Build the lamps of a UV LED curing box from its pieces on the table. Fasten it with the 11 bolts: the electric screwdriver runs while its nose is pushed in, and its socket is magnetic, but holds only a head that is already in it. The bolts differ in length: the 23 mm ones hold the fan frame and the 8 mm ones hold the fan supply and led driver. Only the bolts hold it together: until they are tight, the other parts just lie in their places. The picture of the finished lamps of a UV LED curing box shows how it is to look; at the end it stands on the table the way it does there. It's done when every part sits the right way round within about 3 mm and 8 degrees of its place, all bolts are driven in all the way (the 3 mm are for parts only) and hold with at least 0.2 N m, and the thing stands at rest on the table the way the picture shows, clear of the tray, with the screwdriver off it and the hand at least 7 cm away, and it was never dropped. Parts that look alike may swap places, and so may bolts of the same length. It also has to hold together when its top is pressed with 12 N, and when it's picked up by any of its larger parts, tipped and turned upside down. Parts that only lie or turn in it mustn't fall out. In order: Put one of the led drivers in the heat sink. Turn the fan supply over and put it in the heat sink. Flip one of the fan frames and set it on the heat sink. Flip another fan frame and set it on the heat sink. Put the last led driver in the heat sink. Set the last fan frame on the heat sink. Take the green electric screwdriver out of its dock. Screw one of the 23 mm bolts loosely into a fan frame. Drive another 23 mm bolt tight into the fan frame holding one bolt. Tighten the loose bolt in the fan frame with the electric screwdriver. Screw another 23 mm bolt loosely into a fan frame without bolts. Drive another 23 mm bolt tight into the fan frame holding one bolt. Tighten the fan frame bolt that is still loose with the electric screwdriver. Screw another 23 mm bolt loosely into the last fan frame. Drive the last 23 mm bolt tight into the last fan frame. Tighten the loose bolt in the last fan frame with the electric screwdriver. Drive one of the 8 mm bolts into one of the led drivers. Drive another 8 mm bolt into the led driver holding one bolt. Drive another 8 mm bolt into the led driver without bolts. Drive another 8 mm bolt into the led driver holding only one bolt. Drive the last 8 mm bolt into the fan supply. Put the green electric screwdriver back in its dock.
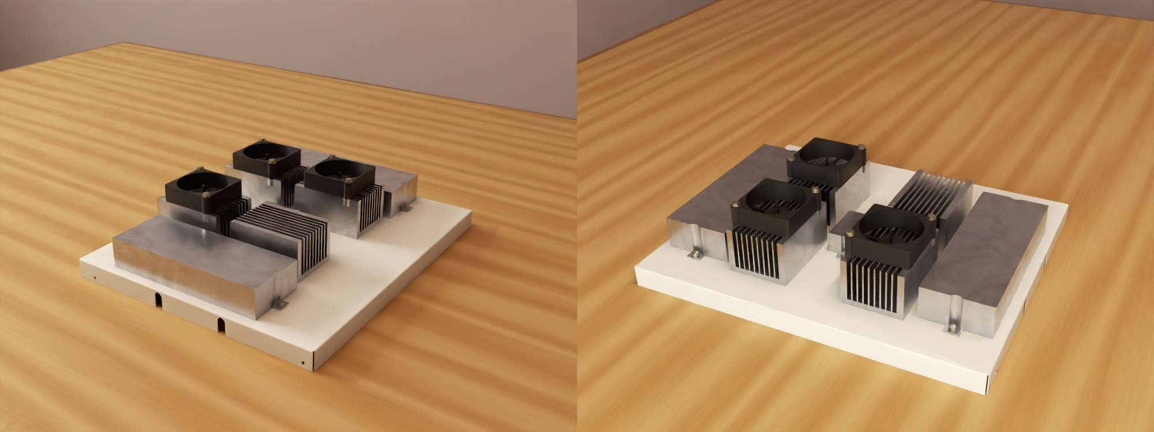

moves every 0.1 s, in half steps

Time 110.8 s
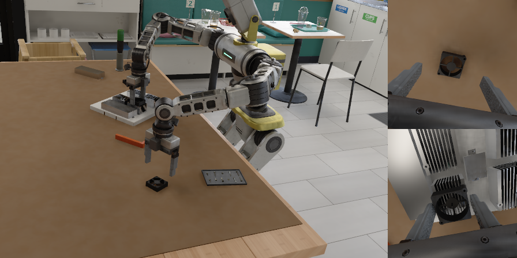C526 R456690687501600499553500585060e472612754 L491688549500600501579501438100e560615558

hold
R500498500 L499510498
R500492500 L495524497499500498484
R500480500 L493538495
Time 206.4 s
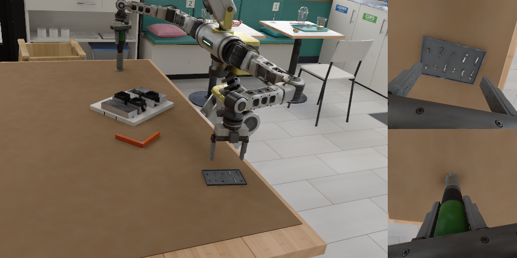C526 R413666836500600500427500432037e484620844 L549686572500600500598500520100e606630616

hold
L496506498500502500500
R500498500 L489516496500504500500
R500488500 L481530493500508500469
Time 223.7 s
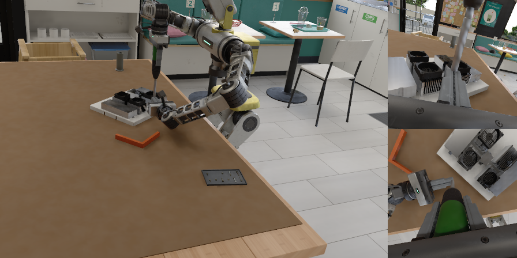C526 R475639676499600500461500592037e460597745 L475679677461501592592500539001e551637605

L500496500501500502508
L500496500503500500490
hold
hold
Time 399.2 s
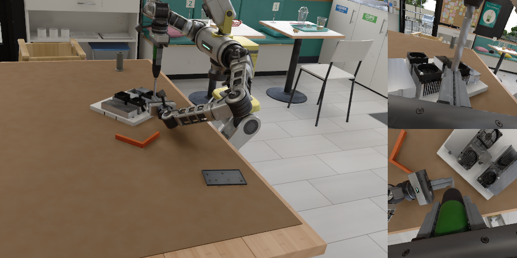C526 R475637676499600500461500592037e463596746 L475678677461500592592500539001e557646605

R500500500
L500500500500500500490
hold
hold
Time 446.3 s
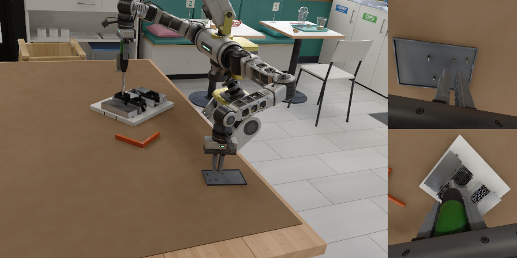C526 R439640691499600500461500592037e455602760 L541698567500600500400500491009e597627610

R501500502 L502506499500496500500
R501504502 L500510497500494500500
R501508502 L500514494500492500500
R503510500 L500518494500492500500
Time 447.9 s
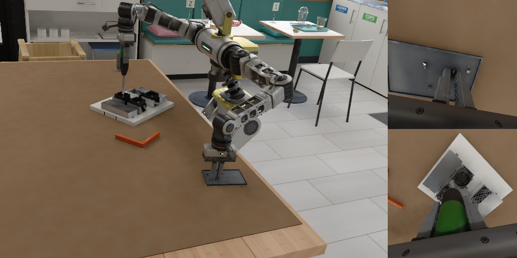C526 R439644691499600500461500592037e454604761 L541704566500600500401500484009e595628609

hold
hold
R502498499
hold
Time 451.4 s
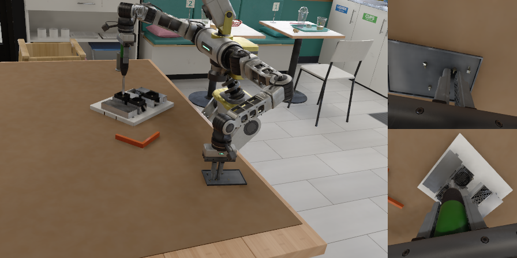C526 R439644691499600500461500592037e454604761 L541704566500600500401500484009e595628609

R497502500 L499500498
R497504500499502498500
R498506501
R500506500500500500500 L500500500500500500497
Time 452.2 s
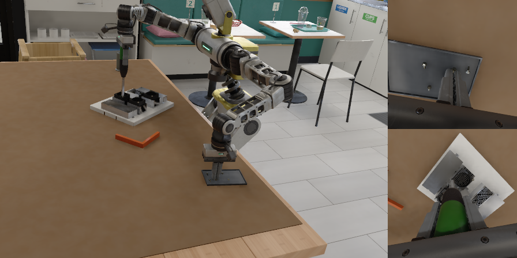C526 R438646691500600499462500592037e453605761 L541704566500600500401500484002e594628609

hold
L501500502500500500508
hold
hold
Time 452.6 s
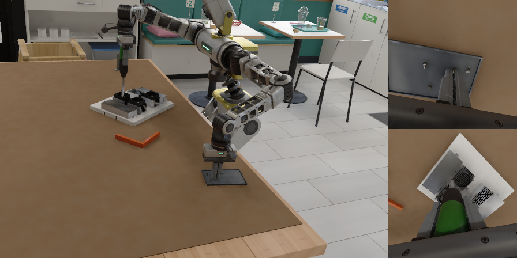C526 R438646691499600499462500592037e453605761 L541704566500600500401500484002e594628609

hold
L502498499
L502490499
L500484500
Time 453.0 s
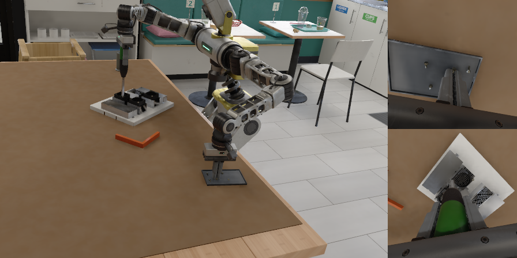C526 R438646691499600499462500592037e453605761 L541703566500600500401500484002e595628609

L499482498
L499484498
hold
L500498500
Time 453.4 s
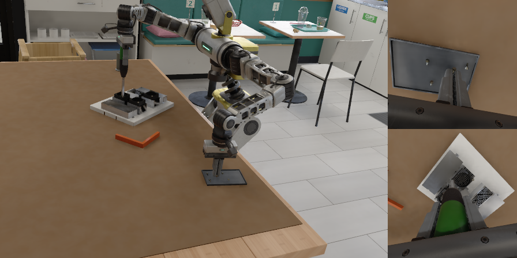C526 R438646691499600499462500592037e453605761 L541700566500600500401500484002e595627609

hold
hold
hold
hold
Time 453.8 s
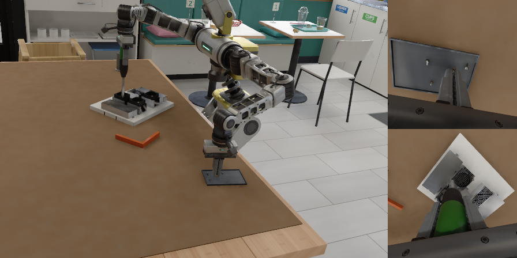C526 R438646691499600499462500592037e453605761 L541700565500600500401500484002e595627609

hold
hold
hold
hold
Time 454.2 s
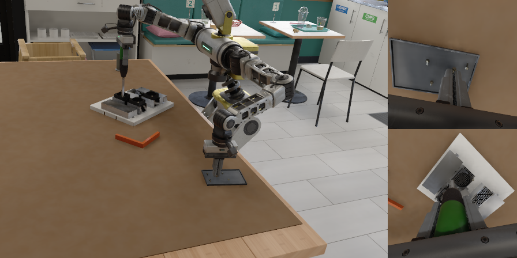C526 R438646691499600499462500592037e453605761 L541700565500600500401500484002e595627609

hold
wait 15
R500498500
R500496500
R500494500
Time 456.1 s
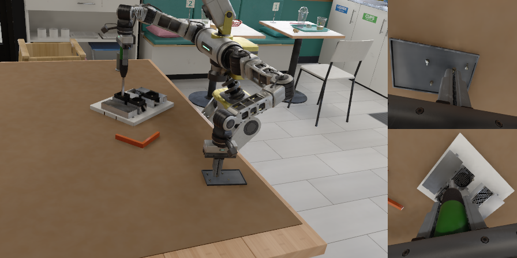C526 R438646691500600499462500592037e453605761 L541700565500600500401500484002e595627609

hold
R500496500
R501500502
hold
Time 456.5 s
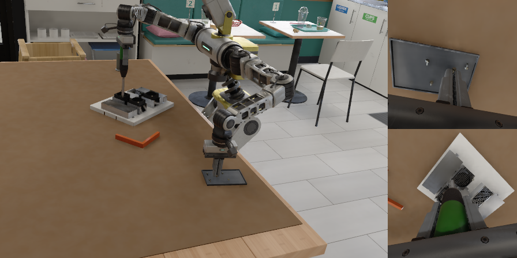C526 R438646691500600499462500592037e453605761 L541700565500600500401500484002e595627609

R500500500
hold
hold
hold
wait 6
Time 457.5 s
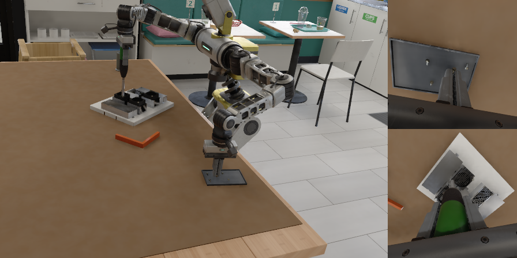C526 R438647691500600500462500592037e453605761 L541700565500600500401500484002e595627609

hold
hold
hold
hold
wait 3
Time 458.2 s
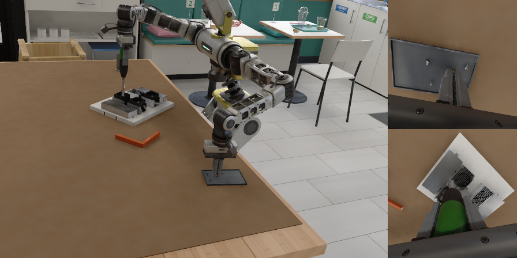C526 R438647691500600500462500592037e453605761 L541700565500600500401500484002e595627609

hold
hold
hold
hold
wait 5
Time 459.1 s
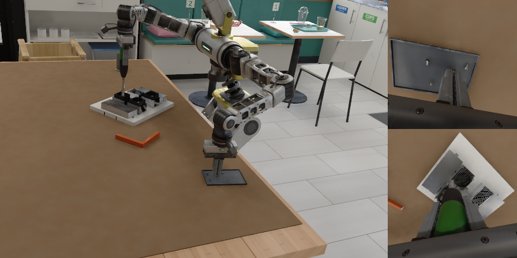C526 R438647691500600500462500592037e453605761 L541700565500600500401500484002e595627609

R500500500 L495498510503506503500
L487496522507516505500
R500504500 L474494541512530508500
R500508500 L461490565519546513500
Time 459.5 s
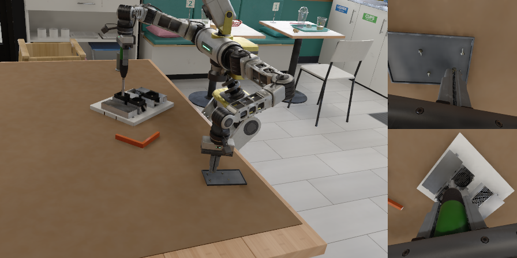C526 R438647691500600500462500592037e453605761 L537699572496600507400496501002e596627610

R500510500 L453488580524558519500
L451486587525562523500
R500508500 L448486590523562527500
L448486590522562531500
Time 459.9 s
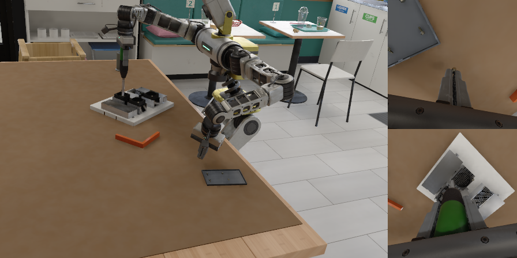C526 R439647691499600499462500592037e453605761 L525696592486595529414474544002e595627609

L447486588522562534500
L447484588519560537500
L447482588517558541500
L447482588517556544500
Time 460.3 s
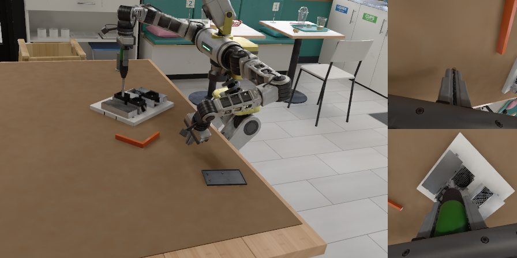C526 R439647691499600499462500592037e453605761 L514692612478584550453446570002e592628608

L448484587515554548500
L448484587515550551500
L448482587513548552500
L448482587510546555500
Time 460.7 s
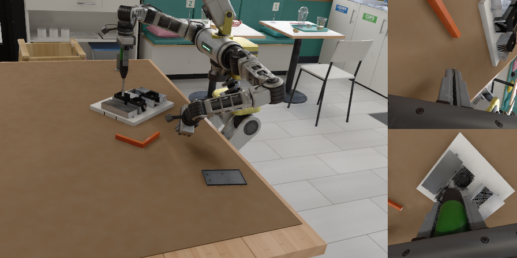C526 R439647691499600499462500592037e453606761 L502689631471568568506431572002e587630606

L448480587510542560500
L450480586510538560500
L451480584508536562500e461510491
L450480583506532566500
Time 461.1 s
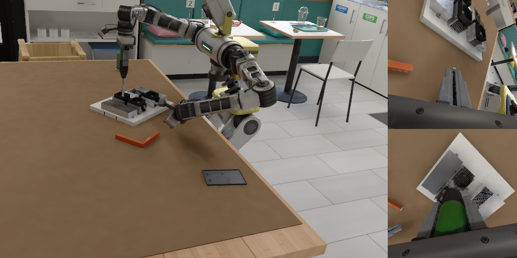C526 R439647691499600500462500592037e453605761 L491684650465548581557442559002e579633604

L448480584506528569500
L450482583506526569500
L450480580506520569500e448534500
L452482576506516566500
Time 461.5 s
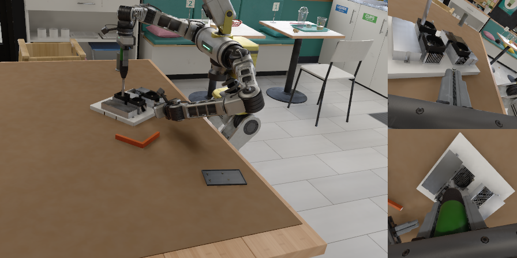C526 R439648691499600499462500592037e453605761 L480680669462525589587478543002e568640604

L463484561504512554500
L476490542501508538500
L486494523500504521500
L494498508
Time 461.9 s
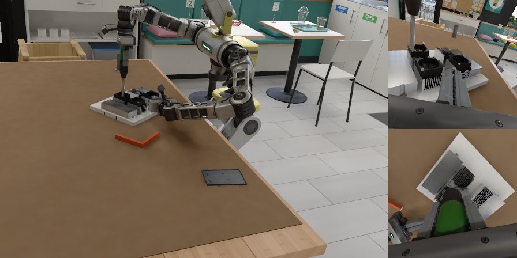C526 R439648691499600499462500592037e453605761 L475678677462514591592500538002e561647605

hold
L500500500500500500500
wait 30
R500506500
R500508500
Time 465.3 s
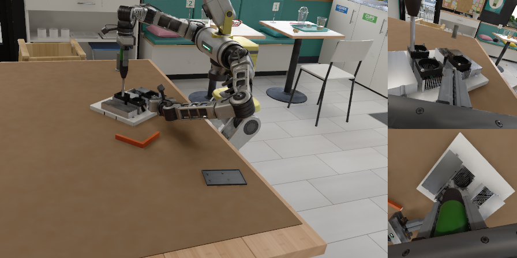C526 R439648691499600499462500592037e453605761 L475678677462514591592500538002e560647605

R500510500
R500510500
R499510498
hold
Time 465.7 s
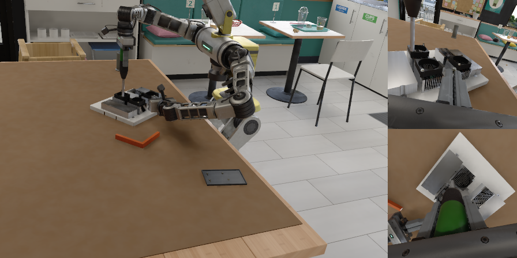C526 R438648691499600500462500592037e453605761 L475678677462514591592500538002e560647605

hold
R498508501
hold
hold
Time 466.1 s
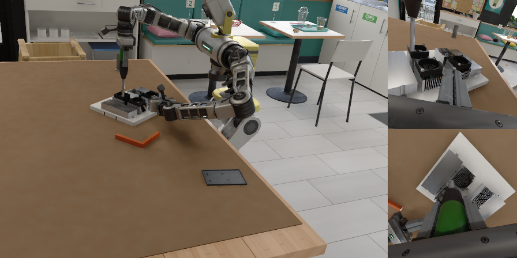C526 R438648691500600499462500592037e453606761 L475678677462514591592500538002e561647605

R499508498
hold
hold
R500508500
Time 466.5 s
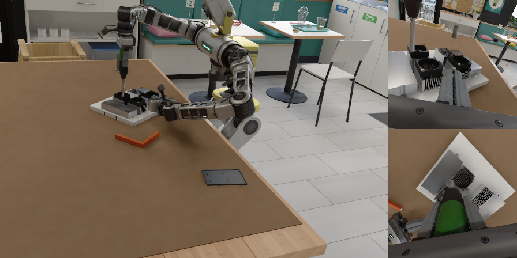C526 R438648691500600500462500592037e453606761 L475678677462514591592500538002e560647605

hold
hold
R498508501
hold
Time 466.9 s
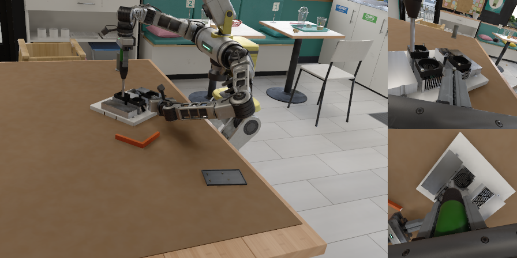C526 R438649691500600499462500592037e453606761 L475678677462514591592500538002e560647605

R500508500
hold
hold
hold
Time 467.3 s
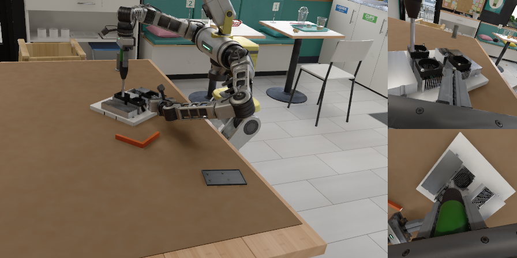C526 R439649691499600499462500592037e453606761 L475678677462514591592500538002e560647605

hold
hold
hold
hold
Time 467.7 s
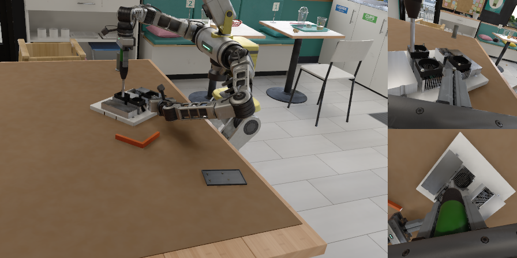C526 R439649691499600499462500592037e453606761 L475678677462514591592500538002e560647605

hold
hold
hold
hold
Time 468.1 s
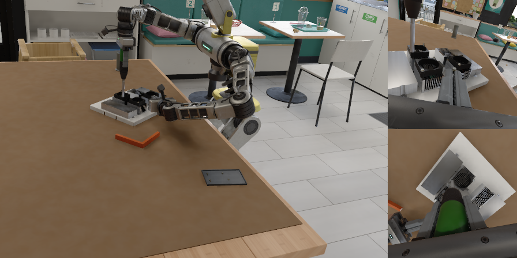C526 R438649691499600499462500592037e453606761 L475678677462514591592500538002e561647605

hold
hold
hold
hold
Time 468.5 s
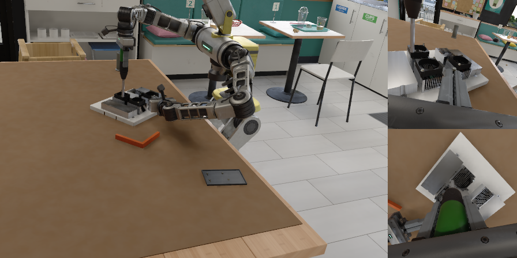C526 R439649691499600499461500592037e453606761 L475678677462514591592500538002e561647605

hold
hold
R500508500
hold
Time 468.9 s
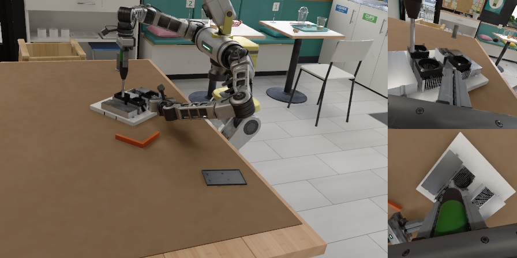C526 R439649691499600499462500592037e453606761 L475678677462514591592500538002e560647605

hold
hold
hold
hold
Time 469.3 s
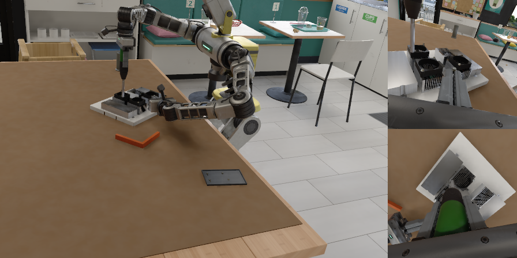C526 R439649691499600499462500592037e453606761 L475678677462514591592500538002e560647605

hold
hold
hold
hold
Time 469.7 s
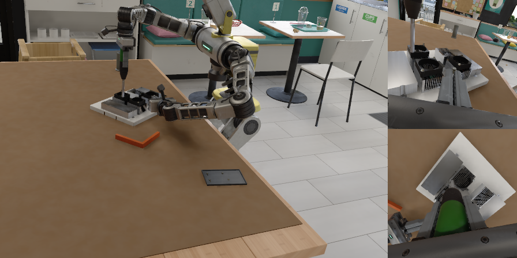C526 R439649691499600499462500592037e453606761 L475678677462514591592500538002e560647605

hold
R500504500
R500500500
R500494500
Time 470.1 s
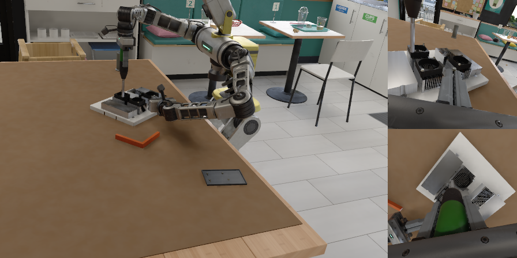C526 R438648691499600499462500592037e453606761 L475678677462514591592500538002e560647605

R500488503
R496482514
R492476528
R489480546
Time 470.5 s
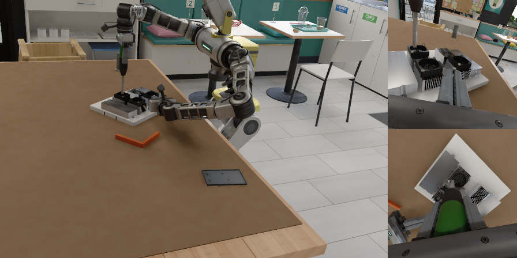C526 R437645696500600499462500592037e452605764 L475678677462514591592500538002e561647605

R489488554
R489496554
R491500548
R494502529
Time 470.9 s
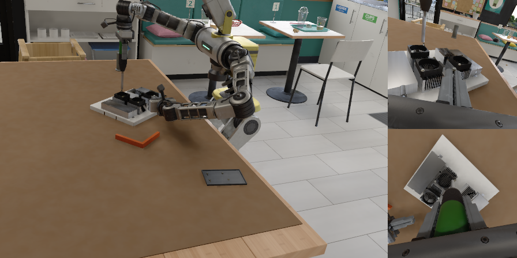C526 R435645707500600499462501592037e451605775 L475678677462514591592500538002e561647605

R496502514
hold
hold
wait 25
R501498502
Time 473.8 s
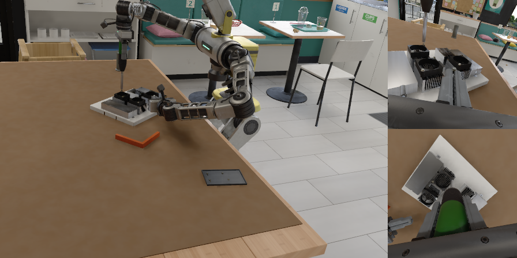C526 R435645708500600499462500592037e450605777 L475678677462514591592500538002e561647605

R501500502
R500504500
R500508500
R500510500
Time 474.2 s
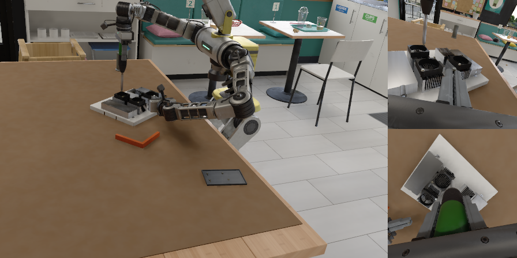C526 R435647708500600499462500592037e450606777 L475678677462514591592500538002e561647605

R500510500
R500514500
R498512501
hold
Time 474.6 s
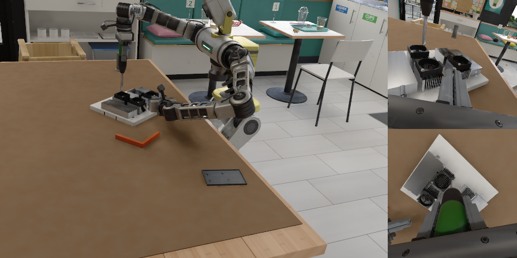C526 R435648708499600499462500592037e450606777 L475678677462514591592500538002e560647605

R499510498
hold
R500510497
R502510499
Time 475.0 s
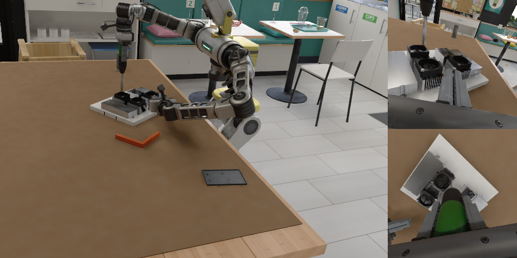C526 R435648708500600500462500592037e450607777 L475678677462514591592500538002e560647605

R501508502
hold
R500506503
hold
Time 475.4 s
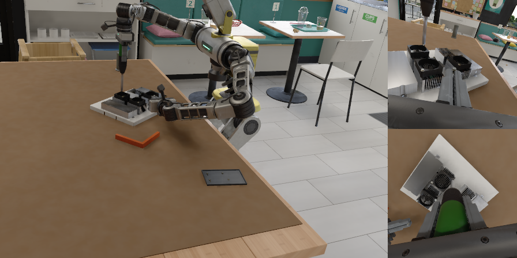C526 R435648708499600499462501592037e450607778 L475678677462514591592500538002e560647605

R498508501
hold
hold
hold
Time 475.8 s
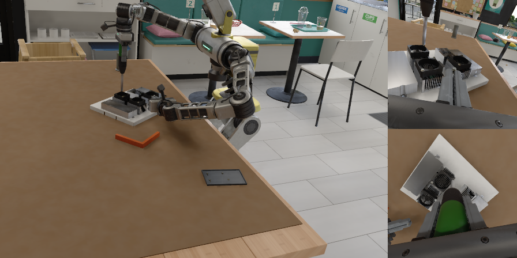C526 R435648708500600499462501592037e450607778 L475678677462514591592500538002e560647605

hold
R500508500
hold
hold
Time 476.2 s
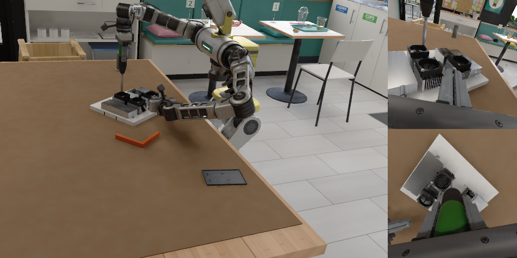C526 R435648708500600499462501592037e450607778 L475678677462514591592500538002e560647605

hold
hold
R500508500
hold
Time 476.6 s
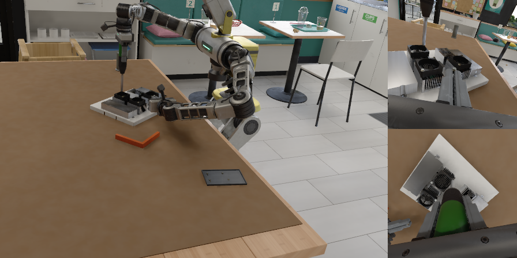C526 R435648708499600499462501592037e450607778 L475678677462514591592500538002e561647605

hold
hold
hold
hold
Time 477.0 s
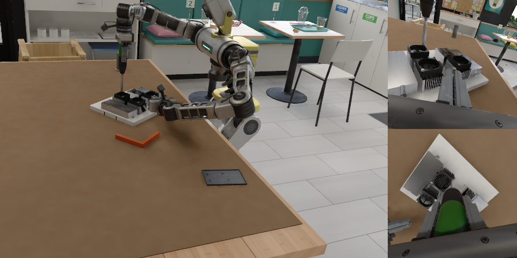C526 R435648708500600499462501592037e450607778 L475678677462514591592500538002e561647605

R500508500
hold
hold
R500508500
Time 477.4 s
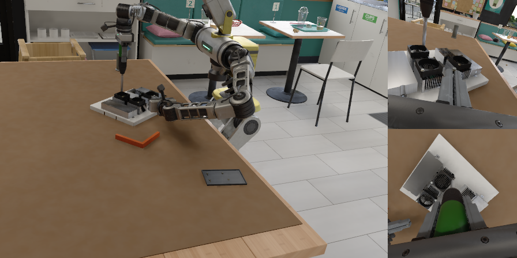C526 R435649708499600499462500592037e450607777 L475678677462514591592500538002e560647605

hold
hold
hold
hold
